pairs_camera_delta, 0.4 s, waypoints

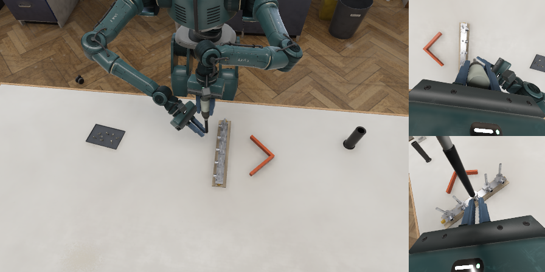R -7 -15 1078, 72 66 22, -55 74 -39, 9. L 3 -88 934, -3 71 70, -97 -19 15, 32. Base. Camera 1035, -3 -52 -86

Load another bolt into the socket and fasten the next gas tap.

R: position x=-44 y=-2 z=+12 rotation rx=+13.8 ry=+15.5 rz=+2.3 grip=+1 | L: position x=+55 y=-49 z=+57 rotation rx=+0.2 ry=+6.7 rz=+11.4 grip=-32
